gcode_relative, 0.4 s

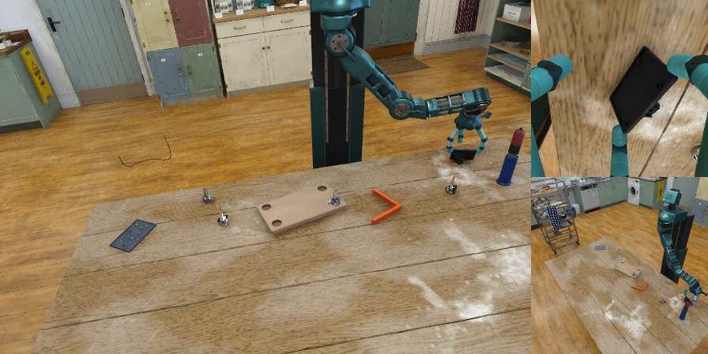R 69 498 54, 4 0 -100, 99 -13 4, 100, tips 0 -58 152, 51 29 152, -51 29 152. Base. Camera 1420 -88 870, -81 -15 -56, -10 99 -11

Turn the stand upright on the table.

G91 G1 X-14.9 Y2.8 Z-6.0 A-1.3 B-9.9 C0.1 S84.9
